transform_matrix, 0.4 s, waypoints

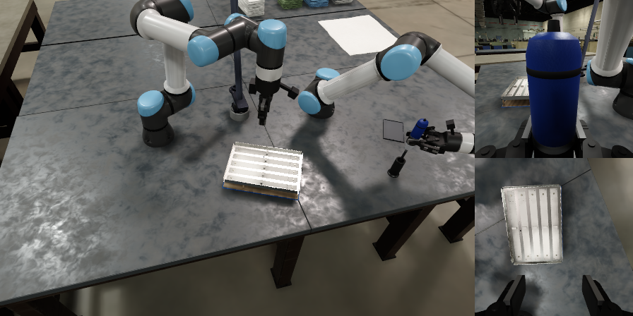R 470 -39 402, -1 -1 -100, 88 -47 -1, 62. L 542 554 217, -49 -86 -10, -87 50 0, 37. Camera 1227 -321 1076, -65 16 -74, 24 97 0
right matrix: 0.470 0.883 -0.011 0.470 0.883 -0.470 -0.008 -0.039 -0.013 -0.006 -1.000 0.402; gripper: 0.062
left matrix: -0.053 -0.869 -0.492 0.542 -0.089 0.495 -0.864 0.554 0.995 -0.001 -0.104 0.217; gripper: 0.037

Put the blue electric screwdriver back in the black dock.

right matrix: 0.470 0.883 -0.010 0.470 0.883 -0.470 -0.009 -0.039 -0.013 -0.005 -1.000 0.402
left matrix: -0.055 -0.869 -0.492 0.542 -0.097 0.495 -0.863 0.554 0.994 0.000 -0.111 0.209; gripper: 0.027
